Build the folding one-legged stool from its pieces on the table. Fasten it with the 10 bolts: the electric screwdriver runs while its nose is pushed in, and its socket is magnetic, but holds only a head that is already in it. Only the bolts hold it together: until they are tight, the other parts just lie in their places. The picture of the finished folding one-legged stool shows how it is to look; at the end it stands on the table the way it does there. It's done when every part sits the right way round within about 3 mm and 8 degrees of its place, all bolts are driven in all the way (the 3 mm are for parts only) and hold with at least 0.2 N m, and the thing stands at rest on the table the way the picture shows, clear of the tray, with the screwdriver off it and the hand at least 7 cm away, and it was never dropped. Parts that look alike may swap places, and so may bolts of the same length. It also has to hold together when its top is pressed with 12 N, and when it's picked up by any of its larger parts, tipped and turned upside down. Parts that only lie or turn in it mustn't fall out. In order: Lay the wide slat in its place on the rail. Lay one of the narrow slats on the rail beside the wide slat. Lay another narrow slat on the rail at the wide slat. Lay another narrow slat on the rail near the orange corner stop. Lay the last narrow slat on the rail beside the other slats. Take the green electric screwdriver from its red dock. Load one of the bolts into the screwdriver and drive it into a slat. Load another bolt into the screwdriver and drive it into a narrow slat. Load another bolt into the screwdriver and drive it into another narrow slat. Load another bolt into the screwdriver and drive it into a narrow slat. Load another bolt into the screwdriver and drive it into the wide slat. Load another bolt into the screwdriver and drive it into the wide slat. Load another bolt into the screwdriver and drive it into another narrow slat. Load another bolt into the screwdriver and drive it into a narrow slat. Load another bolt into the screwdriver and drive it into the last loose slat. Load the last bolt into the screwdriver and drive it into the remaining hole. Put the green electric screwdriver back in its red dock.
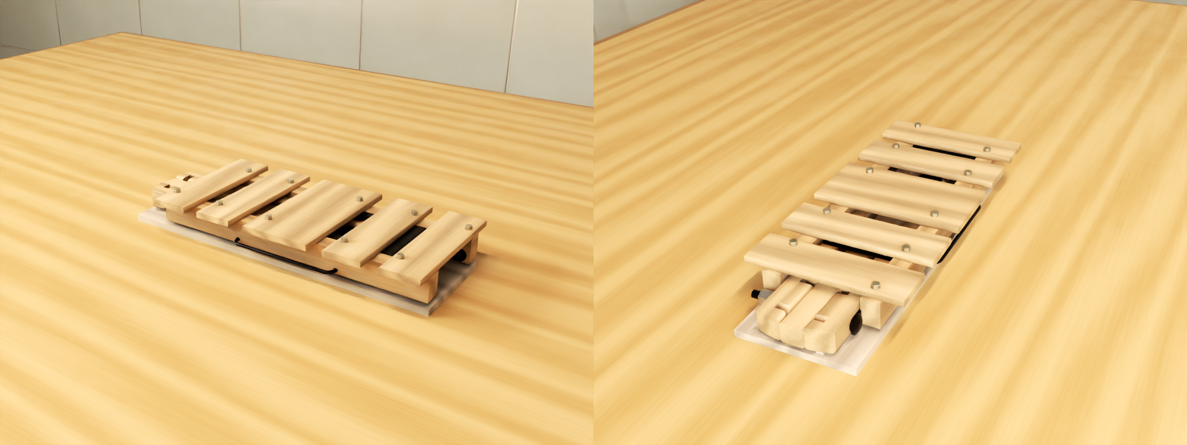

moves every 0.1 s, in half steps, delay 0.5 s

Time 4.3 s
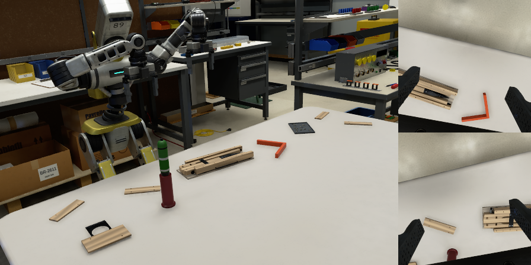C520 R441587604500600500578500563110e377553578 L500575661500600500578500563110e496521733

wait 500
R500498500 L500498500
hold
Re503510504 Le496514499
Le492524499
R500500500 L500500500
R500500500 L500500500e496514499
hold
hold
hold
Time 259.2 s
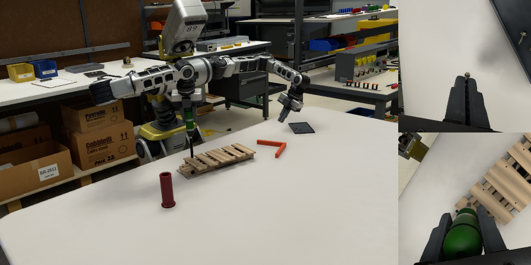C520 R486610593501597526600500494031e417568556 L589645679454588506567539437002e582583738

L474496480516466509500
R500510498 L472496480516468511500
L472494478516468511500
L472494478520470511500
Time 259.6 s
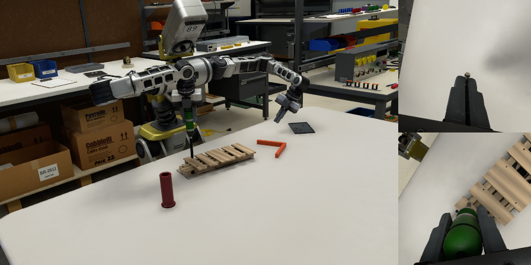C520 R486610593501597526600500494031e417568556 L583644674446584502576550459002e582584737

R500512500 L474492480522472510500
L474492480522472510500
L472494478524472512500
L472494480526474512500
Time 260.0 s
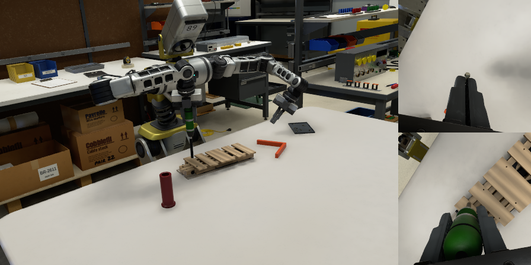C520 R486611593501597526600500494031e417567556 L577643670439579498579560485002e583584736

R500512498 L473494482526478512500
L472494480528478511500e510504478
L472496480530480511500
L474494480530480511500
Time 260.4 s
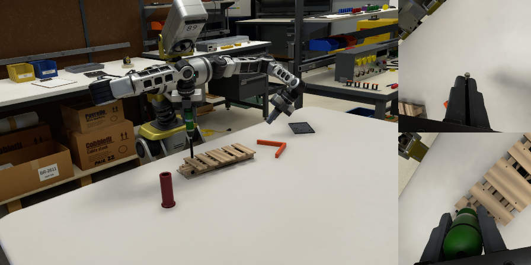C520 R486611593501597526600500494031e417567556 L572642666433575499574566512002e584586733

R500512500 L475494482531480513500
L475492482531482513500
L473492482530482511500
L473494482530482511500
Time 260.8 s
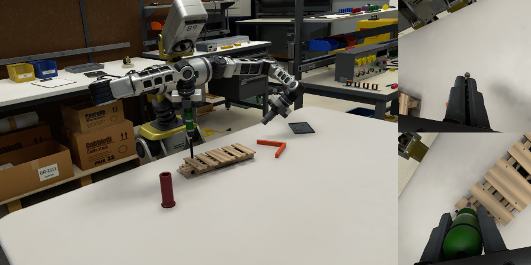C520 R486611593502597526600500494031e417568556 L566640662428570503566567534002e586587728

L473494482531482513500
L474496480531482513500
L474494480530482511500
L474492480530480511500
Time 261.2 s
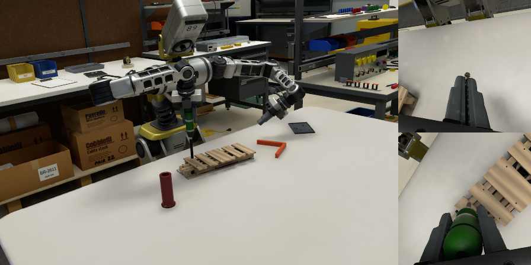C520 R486611593501597526600500494031e417568556 L560639658421561508553560560002e588590723

L476492480531480513500
L476494480531482513500
L474494480531482513500e505502483
Re496500501 L474492478530482511500
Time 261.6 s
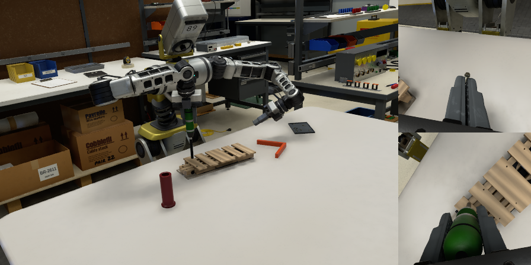C520 R486611593501597526600500494031e417568556 L555638655416553510540550576002e589592718

L474492478530482511500
L474492480531482513500
L474494480529480513500
L476494480526482512500
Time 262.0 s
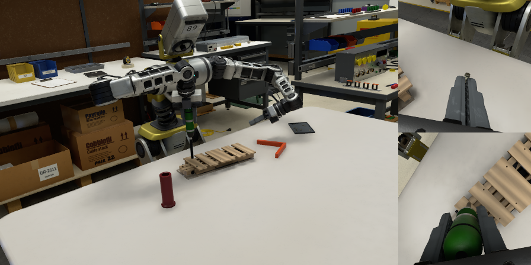C520 R486611593501597526600500495031e417568556 L550636651410543509525534591002e589594715

L481494483524486508500
L488496488517490507500
L492498491511494504500
hold
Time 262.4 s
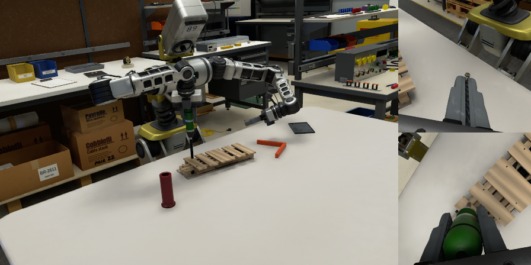C520 R486611593501597526600500494031e417567557 L544634646406533504510514599002e590595712

hold
hold
hold
hold
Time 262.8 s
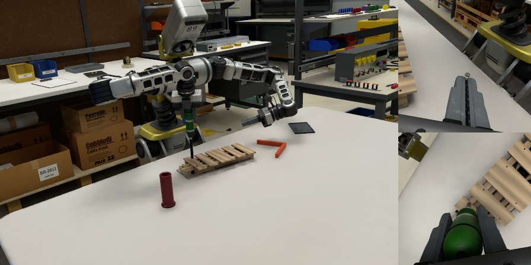C520 R486611593501597526600500494031e417567557 L541633643404528501501501600002e590596711

hold
hold
hold
hold
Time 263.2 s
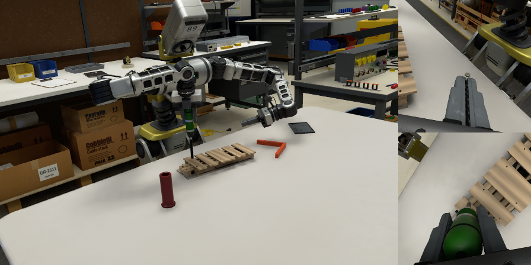C520 R486611593501597526600500494031e417567557 L541633643404528501501500600002e590596711

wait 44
R500508498
R500500500
R500492500
R500492500500496500500
R500490500500492500500
R500474500
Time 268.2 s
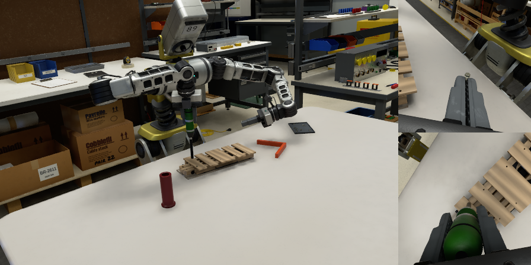C520 R486611593501597526600500494031e417567557 L541633643404528501501500600002e590596711

R500460500
R507460507
R520464519
R541468538
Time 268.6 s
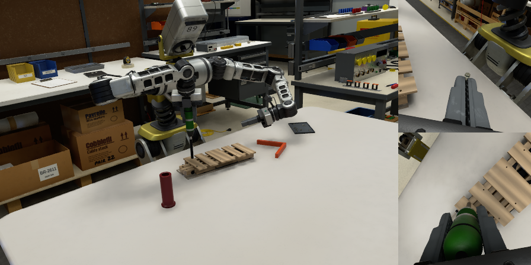C520 R486610593501597526600500497031e418567557 L541633643404528501501500600002e590596711

R558472555e578464503
R570474565
R573476569500502498500
R573478571
